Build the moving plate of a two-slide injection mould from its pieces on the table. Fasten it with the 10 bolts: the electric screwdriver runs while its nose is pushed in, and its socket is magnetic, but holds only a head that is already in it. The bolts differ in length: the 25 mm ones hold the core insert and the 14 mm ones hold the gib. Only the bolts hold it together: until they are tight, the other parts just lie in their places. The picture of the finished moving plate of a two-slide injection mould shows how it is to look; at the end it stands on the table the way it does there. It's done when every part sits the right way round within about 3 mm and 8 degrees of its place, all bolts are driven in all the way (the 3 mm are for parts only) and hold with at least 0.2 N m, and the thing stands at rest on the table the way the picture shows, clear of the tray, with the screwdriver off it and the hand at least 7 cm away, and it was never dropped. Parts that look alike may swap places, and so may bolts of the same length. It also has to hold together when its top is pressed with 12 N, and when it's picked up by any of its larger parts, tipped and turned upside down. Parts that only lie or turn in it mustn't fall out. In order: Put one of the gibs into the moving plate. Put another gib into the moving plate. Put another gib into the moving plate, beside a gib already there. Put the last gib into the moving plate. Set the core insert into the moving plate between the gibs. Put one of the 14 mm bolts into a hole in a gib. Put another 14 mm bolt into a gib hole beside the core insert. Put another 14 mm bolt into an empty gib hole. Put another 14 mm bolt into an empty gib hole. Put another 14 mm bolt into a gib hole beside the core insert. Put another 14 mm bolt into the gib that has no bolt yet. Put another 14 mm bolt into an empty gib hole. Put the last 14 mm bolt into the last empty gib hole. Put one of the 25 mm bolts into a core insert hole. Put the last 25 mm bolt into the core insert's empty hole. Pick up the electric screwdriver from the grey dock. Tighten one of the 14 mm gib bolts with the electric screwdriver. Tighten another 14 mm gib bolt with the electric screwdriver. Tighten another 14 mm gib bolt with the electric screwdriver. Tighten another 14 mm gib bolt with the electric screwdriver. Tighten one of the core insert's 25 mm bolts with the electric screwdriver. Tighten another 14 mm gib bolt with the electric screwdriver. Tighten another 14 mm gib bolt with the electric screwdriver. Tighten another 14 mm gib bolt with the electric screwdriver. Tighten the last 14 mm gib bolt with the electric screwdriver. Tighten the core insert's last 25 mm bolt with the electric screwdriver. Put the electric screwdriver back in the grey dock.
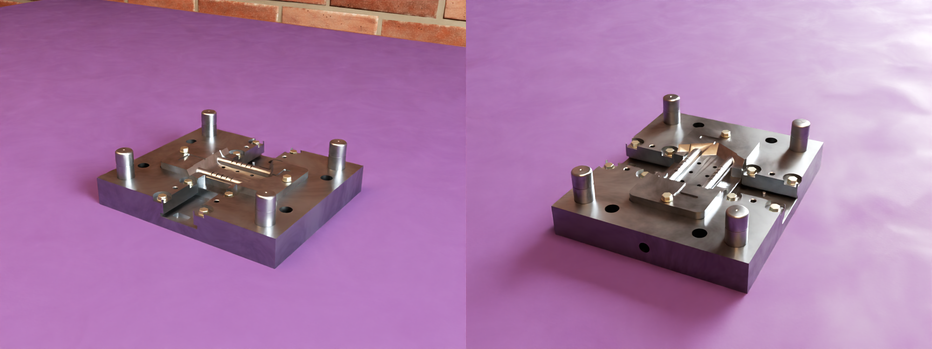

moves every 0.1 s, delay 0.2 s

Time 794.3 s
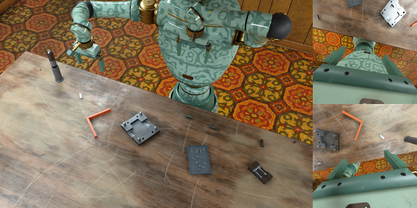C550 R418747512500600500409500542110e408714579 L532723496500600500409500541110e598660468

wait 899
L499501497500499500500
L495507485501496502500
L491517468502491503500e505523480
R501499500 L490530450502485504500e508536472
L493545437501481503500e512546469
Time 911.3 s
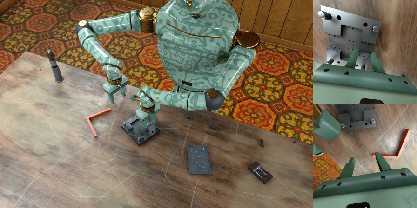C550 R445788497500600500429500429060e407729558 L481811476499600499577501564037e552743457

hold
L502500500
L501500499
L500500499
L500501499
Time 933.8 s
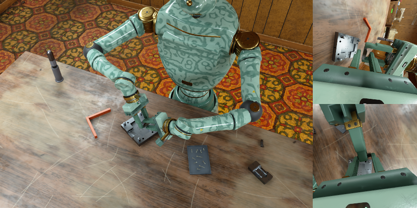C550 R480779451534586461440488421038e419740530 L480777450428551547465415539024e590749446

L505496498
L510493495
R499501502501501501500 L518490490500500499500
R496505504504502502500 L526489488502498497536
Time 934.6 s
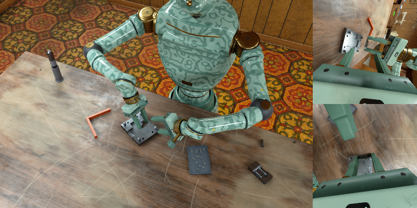C550 R477783453528590468436492423038e420739529 L494773445429555545456416533060e600745445

R477535516520512514500 L554510502510485479500
R482534513516510513500 L554510503509483479500
R489532509510506509500 L554510502508482479500
R494527505505503504500 L555510501507482479500
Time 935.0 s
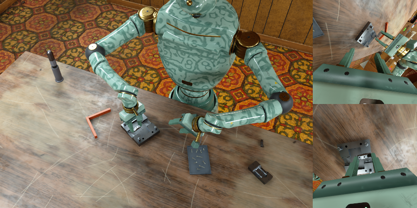C550 R466799460504600495424500435038e425736522 L519778445439570538426433507060e622734448

R497519502502501502500 L555510501507481480500
R499511500 L555510501506480480500
R501505500 L555510501505480480500
L555509501504479481500
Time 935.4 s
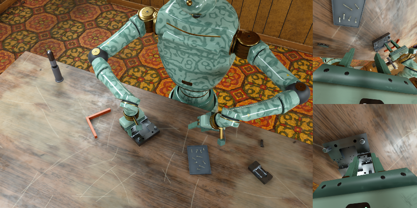C550 R465808461500600500422500437038e427740520 L540782446450581531414453482060e633729453

R500499501 L555510501503478482500
L556510501502478483500
L555509500502477483500
L555509499501476483500
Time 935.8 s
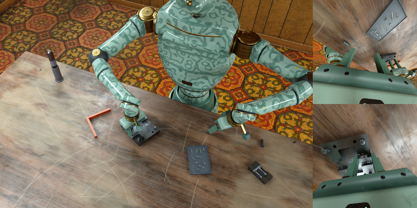C550 R465808461500600499422499437038e427740520 L567786446465591521416480449060e650725465

L555510499500476484500
L555510500498476485500
L555509500497476485500
L555508500497476486500
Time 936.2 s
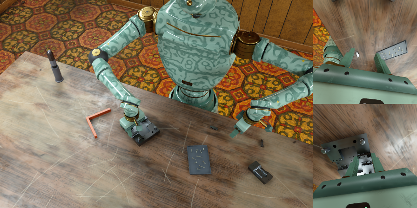C550 R465808461500600499422500437038e427740520 L587789447478597513434496425060e658725475

L554508500496476487500
L549508501496478489500e514504531
L536505501496484492500
L522503500497490495500
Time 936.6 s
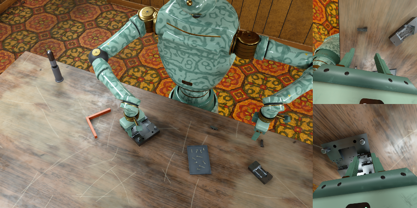C550 R465808461500600499422499437038e427741520 L612793448495600503466501406060e668726492

L511500500499495497500
L505500500500498498500
L502500500
hold
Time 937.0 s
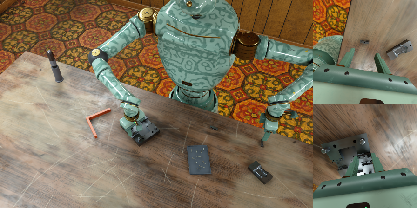C550 R465808461500600499422499437038e426741520 L618794448500600500476500403060e669727496

hold
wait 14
R500500501
R500502501
R499504502501501499500
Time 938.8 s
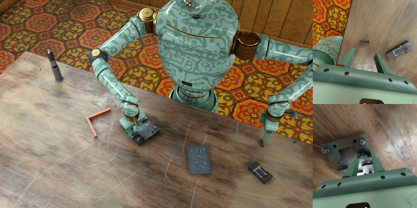C550 R465808461500600499422499437038e426741520 L618794448500600500476500403060e669727496

R499504501
R500504500500500500500
hold
R501501499
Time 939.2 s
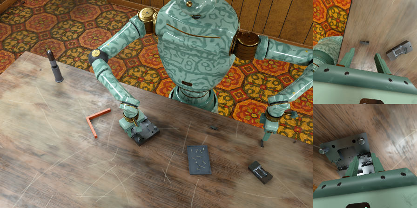C550 R464810461501600500422501438038e426742521 L618794448500600500476500403060e669727496

R501501499
hold
hold
R500500499
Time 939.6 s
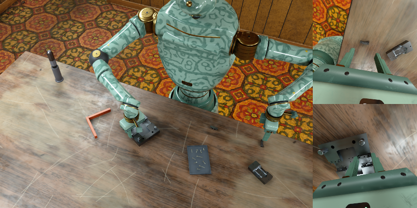C550 R464811461500600500422500437038e427742520 L618794448500600500476500403060e669727496

hold
R501501500 L500500500
R502501501
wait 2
R501501500
R500501499
R499501499
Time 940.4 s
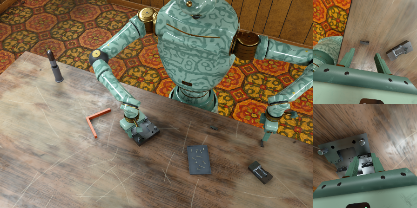C550 R465811461500600500422500438038e427742520 L618794448500600500476500403060e669727496

hold
R500500500
R500501500
R500502500
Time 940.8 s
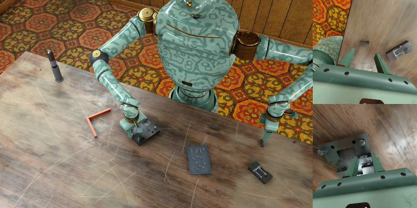C550 R465811461500600500422501437038e427743520 L618794448500600500476500403060e669727496

R500503500
R500503499
hold
hold
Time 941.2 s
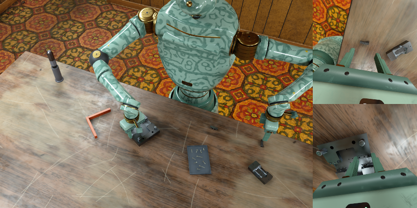C550 R465812461500600500422500438038e427743520 L618794448500600500476500403060e669727496

hold
hold
R499500500
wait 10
R500500500500500500514
R500500500500500500509
hold
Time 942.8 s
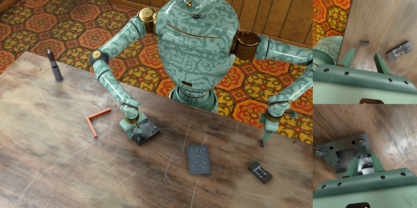C550 R465813461500600500422500437038e427743520 L618794448500600500476500403060e669727496

R500500500
hold
hold
hold
hold
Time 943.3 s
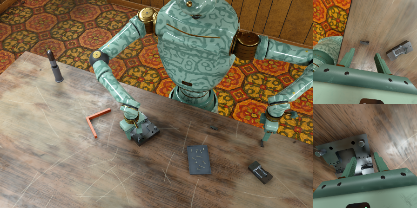C550 R464813461500600500422501438047e427743520 L618794448500600500476500403060e669727496

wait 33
L500500501500500500491
R500498500 L500503501
R500496500 L500508500
R500491500 L500514500
R500486500 L500519501
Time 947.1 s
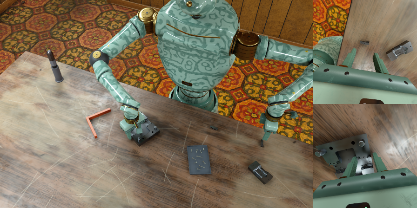C550 R465812461500600500422501438047e427743520 L618795448500600500476501403051e669727496

R500479501 L501518501
R500474501 L501514501
R500476501 L500508501
R500482500
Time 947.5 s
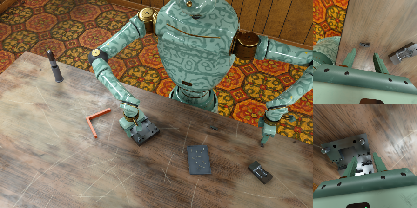C550 R464807461500600500422500438047e426740520 L618801448500600501476501403051e668727494

R500489501 L500500500
hold
hold
R500500500
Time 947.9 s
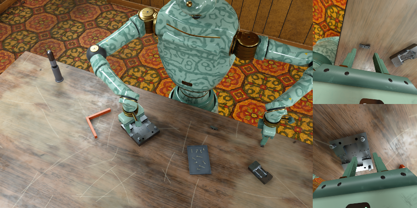C550 R464799461500600500422500437047e425735520 L618804448500600501476501403051e668727494

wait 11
L500500501
L500503501
L500507501
L500511501
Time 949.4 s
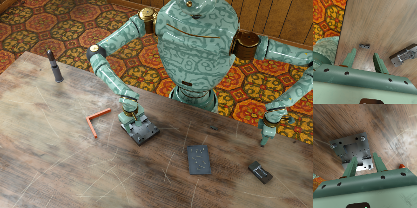C550 R464799461500600500422501437047e425735520 L618804448500600500476501403051e668727494

L500515502
L500516502
L500514501
L500511501
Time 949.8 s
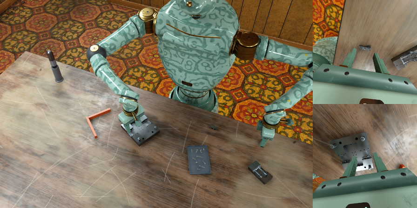C550 R464799461500600500422501437047e425735520 L618808449500600501476501403051e668727492

L500509501
L500506500
L500504500
hold
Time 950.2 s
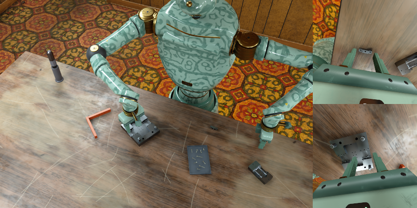C550 R464799461500600500422501437047e425735520 L618814449500600501476501403051e667728490

hold
L500499500499499500460
L500500500499499500460
L500500501500500500462
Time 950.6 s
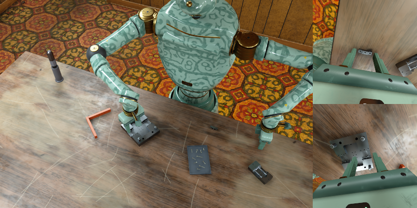C550 R464799461500600500422501437047e425735520 L618815449500600501476501403051e667728490

L500500501
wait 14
R498498505 L500497500
R495496511500499500500 L500493500
R489493520500498500500 L500485501
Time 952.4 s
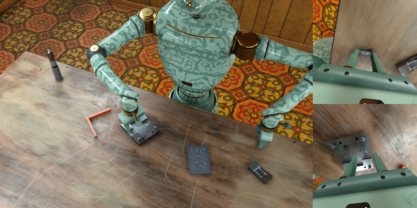C550 R464799461500600500422501437047e425735520 L618815449500600500476500403037e667728490

R485491529500498500500 L500478501
R482489535500497500500 L498473501500503500500
R481488538500497500500 L493471502500506500500
R480487540500496500500 L482476505500514500500
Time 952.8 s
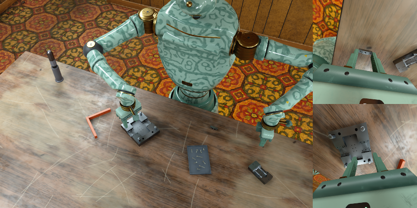C550 R460797469500600500423500436047e420734527 L618809449500600500476500403037e668727492

R479487540501496500500 L471485508500522500500
R480488538501497500500 L462494509501529500500
R482490535501497500500 L459498509501533500500
R486493527 L457499510500534500500
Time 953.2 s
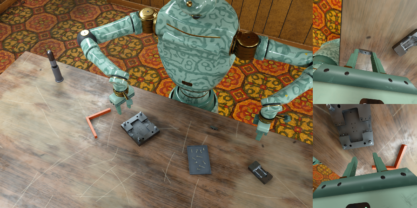C550 R451791487500600499427500432047e410730548 L609799451500600500453500412037e666727487

R491495518 L457499511500534501500
R496497509501499500500 L457500511500534501500e472502463
L457500510500534500500
L457499510500534500500
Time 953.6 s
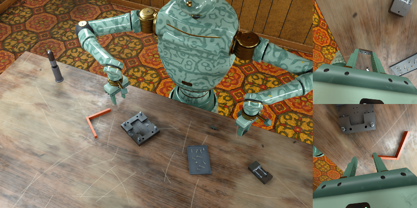C550 R446788496500600499429500430047e408729557 L593799453500600500420500440037e659729476

L457500511501534501500
L457499510500534501500
L457499510500534501500
L457499511500533500500
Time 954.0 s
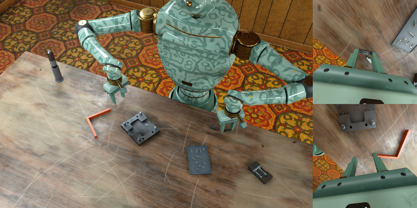C550 R445788497500600500429500429047e407728557 L572799457500600500400500493037e640731457

L458500511500533500500
L458500510500534501500
L458500510500534501500
L458500510500533501500
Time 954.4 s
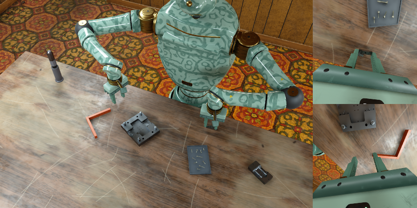C550 R445788497500600500429500429047e407728557 L555799461501600500406501535037e625732449

L457499510500534501500
L457498510500534501500
L457498511500534501500
R500500501 L457499511500534501500
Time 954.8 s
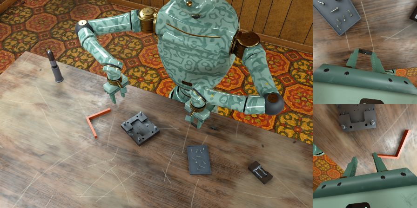C550 R445788497500600500429500429047e407728557 L533799465500600500440500580037e600735443

L457499511500534501500
L458499510500533500500
L458499509500533501500
L458499509500534501500
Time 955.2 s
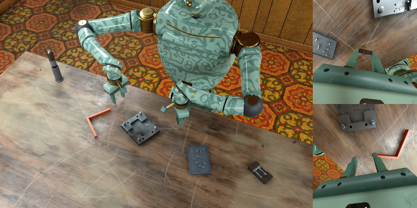C550 R445788497500600500429500429047e407728557 L517799470500600501480499598037e585737444

L458500510499534501500
L457499510499534501500
L458500510499534501500e463513520
L461502509500531501500
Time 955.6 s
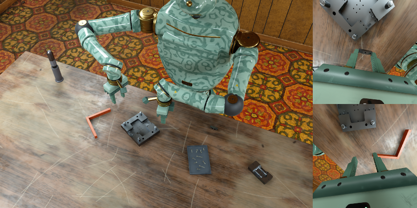C550 R445788497500600500429500429047e407728557 L498799475500600501529499596037e568741449

L465505507500528501500
L474512505499520501500
L485519502499512501500
L495519500
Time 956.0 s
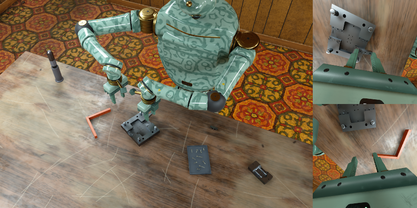C550 R445788497500600500429500429047e407728557 L482800479501600501569499572037e552745458

L499515499500501501500
L501508499
hold
hold
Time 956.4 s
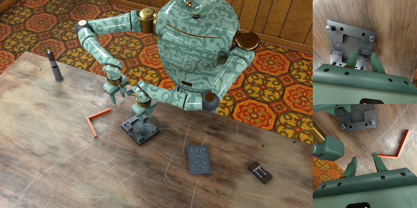C550 R445788497500600500429500429047e407728557 L477807480500600501577500564037e549751462

hold
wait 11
L500500500
L501502499499501500500
L501503499
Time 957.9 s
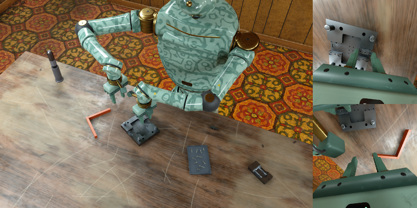C550 R445788497500600500429500429047e407728557 L478808480500600501577500564037e550751462

L501504500
L500504501
L500503502
L500501503
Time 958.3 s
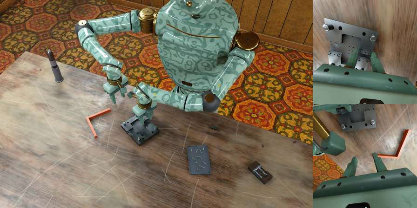C550 R445788497500600500429500429047e407728557 L478810480500600500577500564037e550752462

L500500502
L500500501
L501501501
hold
